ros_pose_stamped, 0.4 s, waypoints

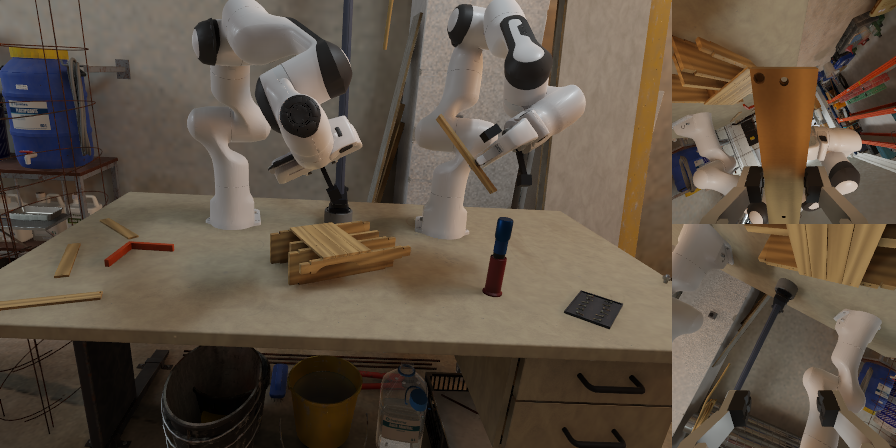R 482 -59 307, -87 11 -47, 13 -89 -44, 52. L 482 303 329, 24 -82 -52, 91 -1 42, 30. Camera 1474 -36 515, -94 2 -33, 0 100 5
right_pose: {position: {x: 0.4821, y: -0.0593, z: 0.3072}, orientation: {x: -0.842, y: -0.168, z: 0.487, w: 0.162}}
right_gripper: {position: 0.0515}
left_pose: {position: {x: 0.4824, y: 0.3028, z: 0.3294}, orientation: {x: 0.685, y: 0.541, z: -0.184, w: 0.453}}
left_gripper: {position: 0.0304}

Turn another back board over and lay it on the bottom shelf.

right_pose: {position: {x: 0.4881, y: -0.0586, z: 0.3351}, orientation: {x: -0.806, y: 0.049, z: 0.489, w: 0.331}}
left_pose: {position: {x: 0.5177, y: 0.2083, z: 0.3508}, orientation: {x: 0.670, y: 0.482, z: -0.233, w: 0.514}}
left_gripper: {position: 0.0000}
